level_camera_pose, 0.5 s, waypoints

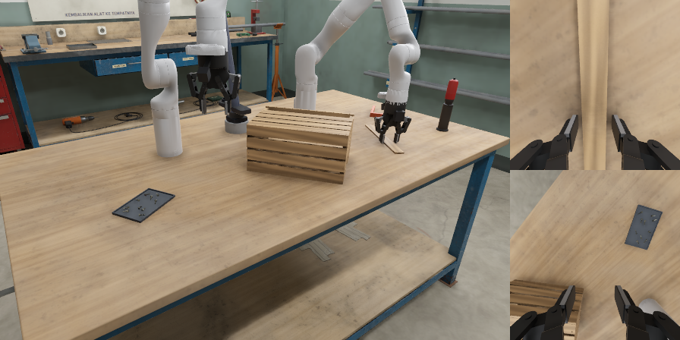R -103 273 937, 0 100 1, -99 0 17, 56. L 520 509 1322, 0 100 0, 100 0 8, 48. Camera 534, 0 44 90, 100 0 0
R474568484500600501401500517056 L630627581500600500600500508048

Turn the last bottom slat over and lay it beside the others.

L630627581500600500600500509048
